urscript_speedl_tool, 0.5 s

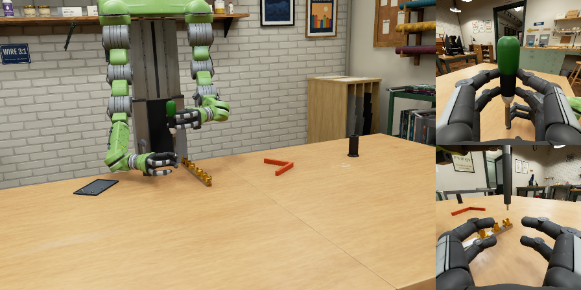R -178 407 1337, 95 0 -33, -33 0 -95, 40, tips 18 -28 131, 18 28 131, -18 28 131, -18 -28 131. L -171 247 1340, -66 -1 -75, -75 2 66, 22, tips 19 18 145, 18 -19 145, -18 -19 145, -18 19 145. Base. Camera 1242, -1 25 97, 100 5 0

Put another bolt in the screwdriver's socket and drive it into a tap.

speedl(in_tool([0.000, -0.001, -0.021, 0.00, 0.00, 0.00]), a=5) # right
rq_move(175) # right
set_thumb([0.000, 0.000, 0.000]) # right
set_index([0.000, 0.000, 0.000]) # right
set_middle([0.000, 0.000, 0.000]) # right
set_ring([0.000, 0.000, 0.000]) # right
speedl(in_tool([-0.005, 0.004, -0.028, -0.07, 0.01, -0.03]), a=5) # left
rq_move(241) # left
set_thumb([0.000, 0.000, 0.000]) # left
set_index([0.000, 0.002, 0.000]) # left
set_middle([0.000, 0.000, 0.000]) # left
set_ring([0.000, 0.000, 0.000]) # left
set_base([0.000, 0.000, 0.000])
